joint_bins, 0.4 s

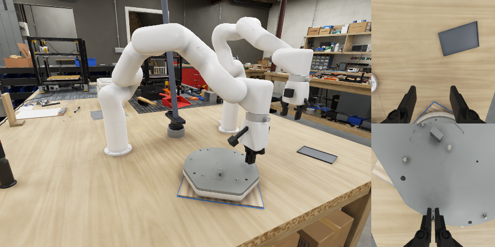R joints 51 35 -9 92 6 53 130, 495 91 89, -1 0 -100, -100 0 1, 5. L joints 156 23 -172 146 3 57 72, 391 419 191, 0 1 -100, 100 0 0, 60. Camera 978 -419 456, -84 41 -34, 43 90 2

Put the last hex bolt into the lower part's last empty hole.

128 128 128 129 128 127 128 18 127 128 128 128 128 128 128 173
